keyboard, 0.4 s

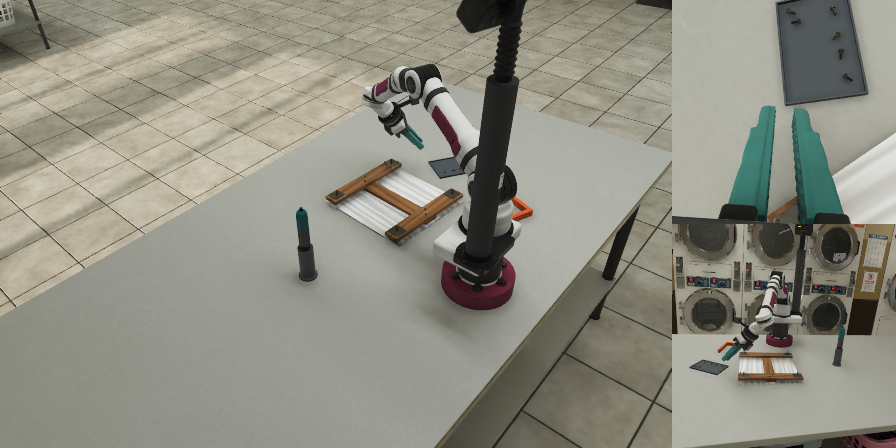R 212 886 1492, 59 77 25, 9 25 -96, 13. Camera 975, -3 62 78, 100 5 0

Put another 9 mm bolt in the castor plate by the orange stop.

> d49 f5 w7 i7 e22 j18 x1
